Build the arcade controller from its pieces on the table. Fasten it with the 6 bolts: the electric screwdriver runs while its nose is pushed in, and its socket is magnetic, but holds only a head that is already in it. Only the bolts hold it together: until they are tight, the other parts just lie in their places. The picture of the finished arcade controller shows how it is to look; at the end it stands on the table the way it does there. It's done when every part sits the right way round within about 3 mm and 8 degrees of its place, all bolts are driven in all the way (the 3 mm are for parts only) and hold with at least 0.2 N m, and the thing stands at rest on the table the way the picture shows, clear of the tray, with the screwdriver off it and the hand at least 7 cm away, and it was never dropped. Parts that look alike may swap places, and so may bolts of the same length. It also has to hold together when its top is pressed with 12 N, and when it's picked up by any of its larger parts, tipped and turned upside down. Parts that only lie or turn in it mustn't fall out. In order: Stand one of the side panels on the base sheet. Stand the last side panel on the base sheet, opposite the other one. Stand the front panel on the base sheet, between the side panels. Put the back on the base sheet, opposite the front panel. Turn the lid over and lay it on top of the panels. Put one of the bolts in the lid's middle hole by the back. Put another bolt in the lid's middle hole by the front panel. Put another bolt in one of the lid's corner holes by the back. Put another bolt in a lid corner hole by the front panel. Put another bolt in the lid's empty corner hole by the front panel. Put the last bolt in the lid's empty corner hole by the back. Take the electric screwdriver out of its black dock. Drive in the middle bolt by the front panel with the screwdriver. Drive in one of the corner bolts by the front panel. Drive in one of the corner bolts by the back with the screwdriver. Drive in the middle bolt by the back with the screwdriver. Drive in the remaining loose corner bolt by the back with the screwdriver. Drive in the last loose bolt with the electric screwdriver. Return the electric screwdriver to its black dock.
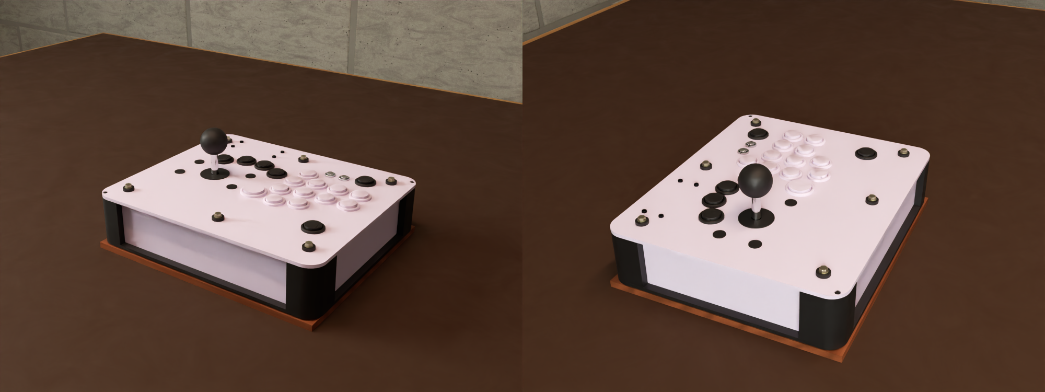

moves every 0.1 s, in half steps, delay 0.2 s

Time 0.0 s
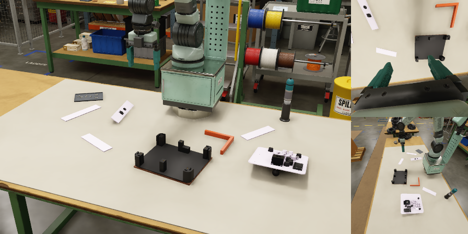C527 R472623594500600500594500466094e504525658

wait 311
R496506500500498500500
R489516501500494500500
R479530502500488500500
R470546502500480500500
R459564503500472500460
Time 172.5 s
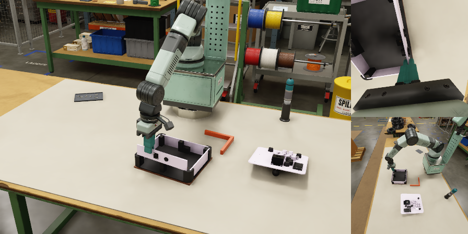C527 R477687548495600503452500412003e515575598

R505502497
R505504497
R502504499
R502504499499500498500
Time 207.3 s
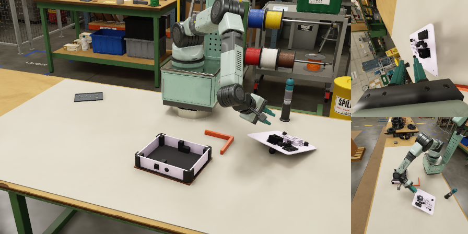C527 R590666570573554541457584467024e548574605

R490578489516502474500
R498574496512502480500
R509564504509502486500
R521554510505502493500
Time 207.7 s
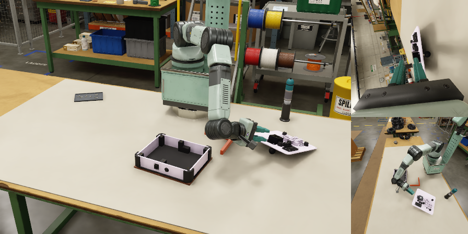C527 R587682567583532546475594479024e539598594

R530540514e517538502
R533526517
R528514515500500500500
R520508512
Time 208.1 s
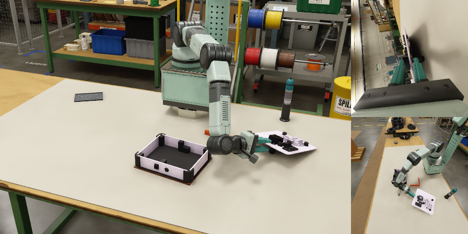C527 R592692569585526546479596482024e538612592

R513502507
hold
hold
hold
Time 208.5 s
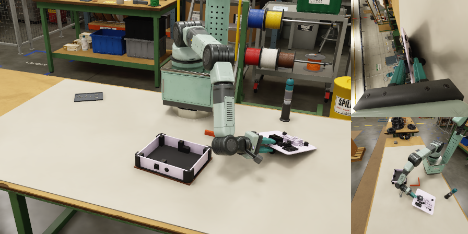C527 R595693571585526546479596483024e541613593

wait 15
R500500500500500500476
hold
hold
hold
hold
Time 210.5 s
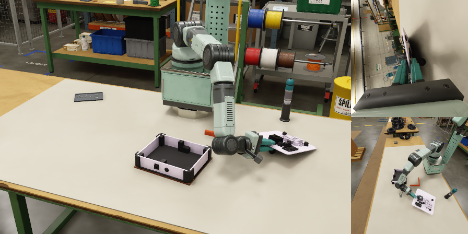C527 R595693571585526546479596483007e541613593

hold
hold
R501492502497500504500
R505484504494500505500
R508472507489500513500
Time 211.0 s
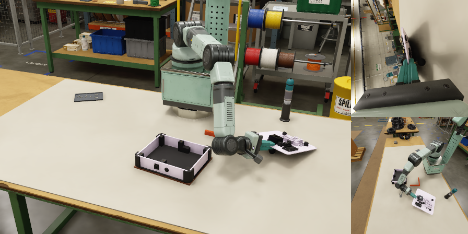C527 R595693571585527546479596482003e541613593

R510460511486500516500
R517448516481500523500
R523438518477500525500e552384548
R527440522476498528500
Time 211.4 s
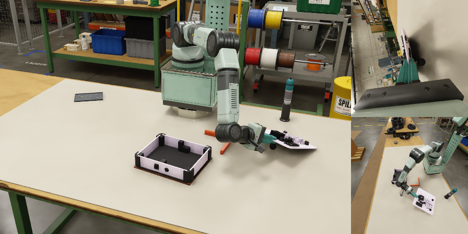C527 R597687573582539543470592474003e545601595

R531440525474498529500
R533444528474500529500
R536446531474500529500
R539452532474500529500
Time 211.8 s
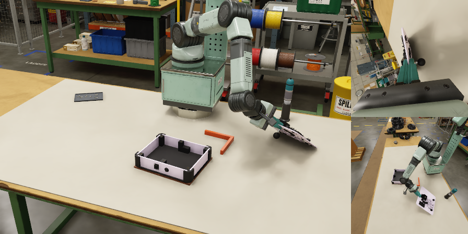C527 R603674578571562534452577459003e556577607

R542456534476498528500
R544460538476498528500
R545464540474500529500
R547466539476500528500
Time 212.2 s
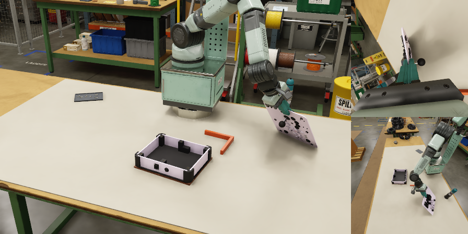C527 R612664585555581520437556446003e564559626

R546464537476498528500
R538458525476496528500
R522454509476494524500
R502454486479492520500
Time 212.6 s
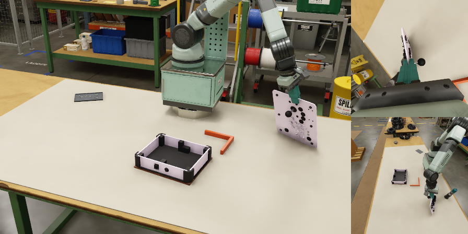C527 R621656594535594504428530437003e573550646

R480458465483488515500e507498523
R461466441486486512500
R452474433488486508500
R441484425492486506500
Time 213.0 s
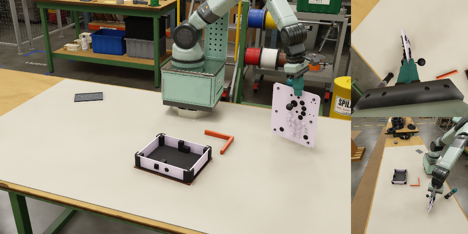C527 R620648589520598492430508429003e577549657

R436492423496486505500
R434498424495486503500
R432498425495486503500
R434498424496486505500
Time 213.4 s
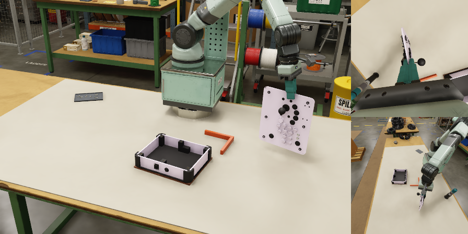C527 R607646573517598488438501422003e574550650

R434498424496486505500
R433496427495486503500
R428494427494486501500
R431498427495486503500
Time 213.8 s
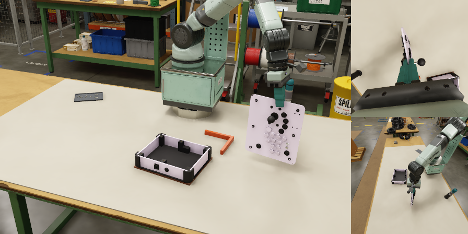C527 R593646557515598486447496415003e569552638

R429502424493486504500
R432512434488486506500
R436524445484486508500
R448534468478488509500
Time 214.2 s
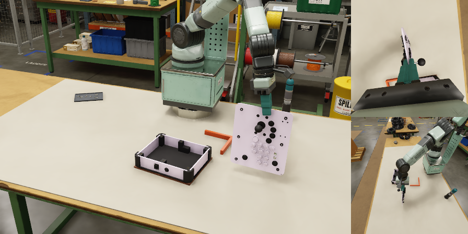C527 R578647541515597483456491411003e562556626

R463540490474490511500
R485538519471492513500
R502534539469496514500
R517530554468498512500
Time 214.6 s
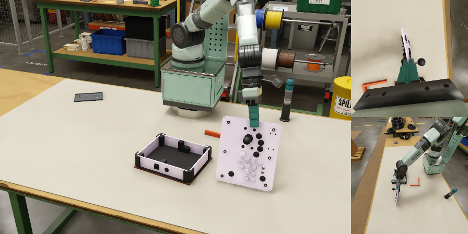C527 R568655535510594466465472411003e559557623

R520530560466500513500
R520534560466500513500
R517538554468500512500
R518542552466500513500
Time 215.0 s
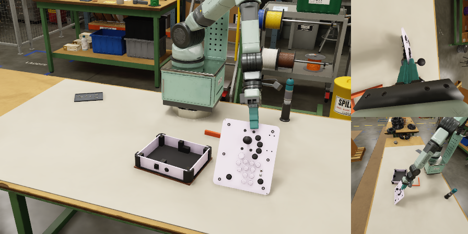C527 R571662546501582443471446421003e563552632

R521544545466502513500
R519548542466500513500e567564508
R517550538465498511500
R515552537463498512500
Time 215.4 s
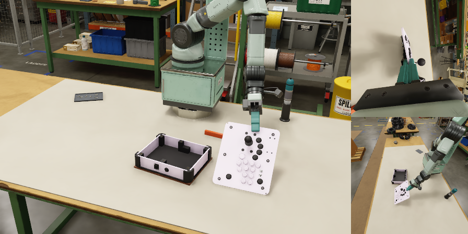C527 R575672557493565424477425438003e573558636

R517552536464500514500
R514550531464500514500
R511550526466500513500
R507548519467498510500
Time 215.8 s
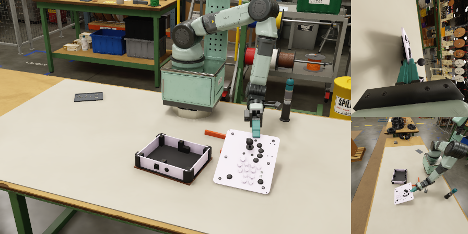C527 R578683565488542410485410460003e589578639

R506544512473498509500
R505532509480498508500e523578522
R502522508487498505540
R501512506495498503540
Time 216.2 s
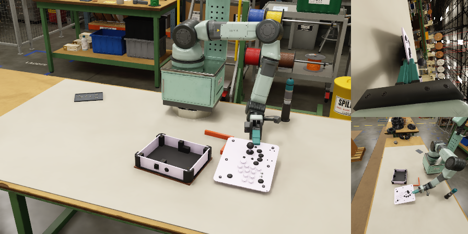C527 R580693569486520403493402481003e599601645

R500504504498498501540
R501500502500500500540
R500498500500500500540
R500498500500500500530
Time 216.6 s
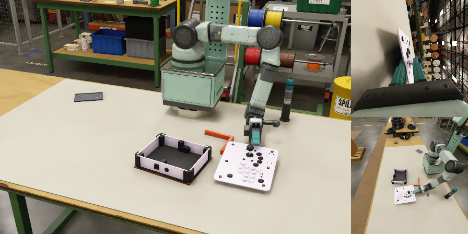C527 R580696570486516402494401485029e601608647

hold
hold
hold
hold
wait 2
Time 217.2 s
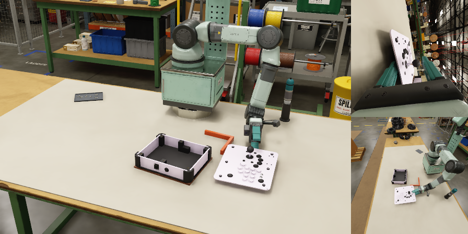C527 R580696570486516402494401485066e601608647

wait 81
R499500503
R500500509
R503498519
R503496528
R504492534
R506480533
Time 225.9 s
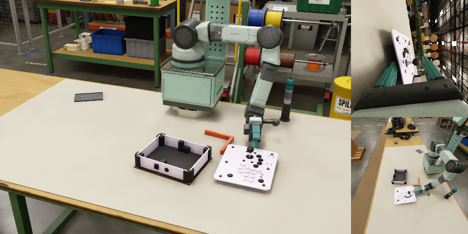C527 R580695573486516402494401485066e601608648

R505470527502500499500
R501462515506500499500
R497462504512500498500
R495470496520500499500
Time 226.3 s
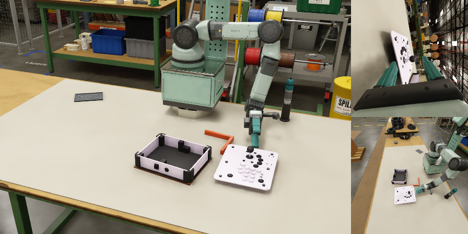C527 R581691579486517402494402484066e602603652

R494482488526500498500
R494494483529500496500e468434474
R491502482534498496480
R491504482538498496500
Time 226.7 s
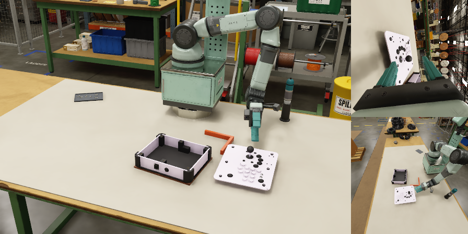C527 R580685578487532406492405468066e598588649

R493502481538500496500
R493502481537500494500
R492502484536498495500
R493502486537498497500
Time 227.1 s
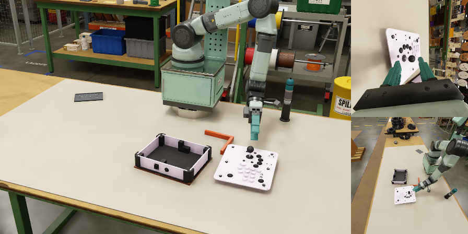C527 R578686574489557419490418444046e589574641

R492500484538500496500
R494500485537500494500e464470483
R493500486536498495500
R493500486536498495500
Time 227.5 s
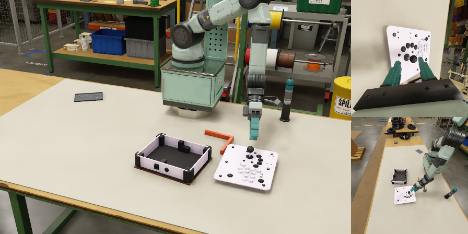C527 R576686570492577437488436424046e578565635

R493498486537500494500
R493498486537498494500
R494498485538498496500
R493498486538498496500
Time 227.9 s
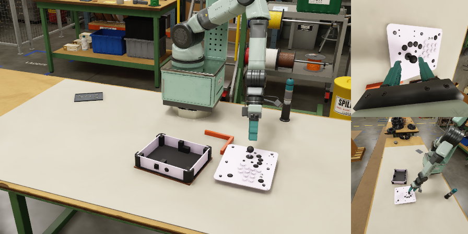C527 R575686567496591460487459410046e576562634

R493498486538498496500
R488498486536500495500
R492498488531500495500
R493496490528500497500
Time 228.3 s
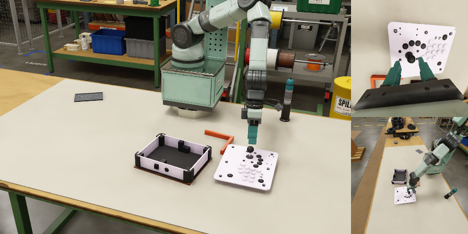C527 R573685564499599486487486402046e577568630

R496496493521500498500
R498500496
hold
hold
